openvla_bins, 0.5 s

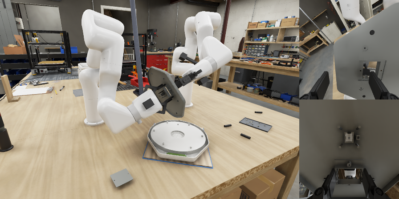R 68 -28 720, 82 -52 24, -53 -85 0, 57. L 127 -66 681, -82 52 -23, -19 12 97, 84. Camera 456, 2 -94 -34

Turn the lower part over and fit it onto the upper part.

128 128 128 128 128 128 134 116 136 124 128 128 128 241
